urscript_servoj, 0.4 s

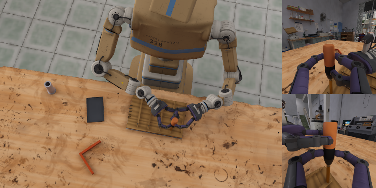R joints 53 16 -79 95 13 -20 139, 509 95 151, 63 78 -3, 78 -63 -1, 23, tips 0 -20 130, 0 20 130. L joints 23 23 -11 110 -44 -7 133, 505 94 190, 60 -80 0, -80 -60 0, 23, tips 0 20 145, 0 -19 145. Torso joints 388. Base. Camera 995 -35 1742, -37 -4 -93, -16 99 2
servoj([0.9220, 0.2879, -1.3710, 1.6651, 0.2192, -0.3532, 2.4318]) # right
rq_move(208) # right
set_thumb([0.000, -0.020, 0.130]) # right
set_index([0.000, 0.020, 0.130]) # right
servoj([0.4064, 0.4051, -0.1856, 1.9221, -0.7740, -0.1192, 2.3268]) # left
rq_move(209) # left
set_thumb([0.000, 0.020, 0.145]) # left
set_index([0.000, -0.019, 0.145]) # left
set_torso([0.388])
set_base([0.000, 0.000, 0.0000])

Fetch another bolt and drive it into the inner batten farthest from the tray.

servoj([0.9200, 0.2889, -1.3719, 1.6674, 0.2217, -0.3541, 2.4289]) # right
rq_move(238) # right
set_thumb([0.000, -0.002, 0.119]) # right
set_index([0.000, -0.006, 0.114]) # right
servoj([0.4057, 0.4056, -0.1863, 1.9211, -0.7740, -0.1223, 2.3249]) # left
rq_move(239) # left
set_thumb([0.000, -0.004, 0.133]) # left
set_index([0.000, 0.018, 0.125]) # left
set_base([0.000, 0.000, 0.0001])
